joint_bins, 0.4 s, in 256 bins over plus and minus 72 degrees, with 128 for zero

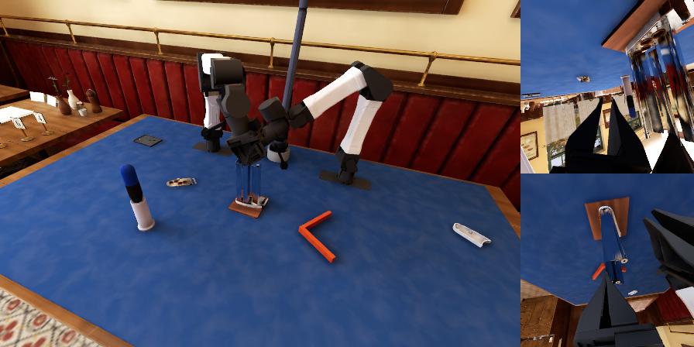R joints 39 27 57 79 68 -50, 364 -9 182, -3 45 -89, -100 -4 1, 0. L joints 65 -6 133 -5 102 -16, 275 -45 107, 55 -66 -52, 84 43 34, 15. Camera 900 226 560, -77 -26 -58, -35 94 4

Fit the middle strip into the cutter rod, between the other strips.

128 127 130 126 128 128 0 128 128 128 128 128 128 53
